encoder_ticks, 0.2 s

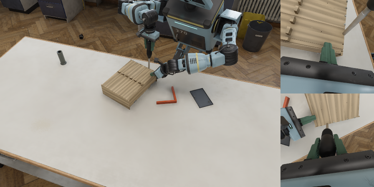R joints 141 25 -85 93 107 -101 73, 502 -92 265, 1 0 -100, -5 -100 0, 36. L joints 130 24 -109 88 133 -39 128, 552 -34 105, -3 -71 -70, -100 5 0, 0. Torso joints 326. Base. Camera 1454 501 1107, -54 -38 -75, -56 83 -2
3653,2330,1082,3106,3270,894,2884,36,3523,2320,812,3044,3563,1601,3505,0,326,0,0,2048

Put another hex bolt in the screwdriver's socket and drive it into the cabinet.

3656,2327,1085,3098,3276,886,2881,0,3522,2319,810,3044,3562,1602,3506,0,326,0,0,2048
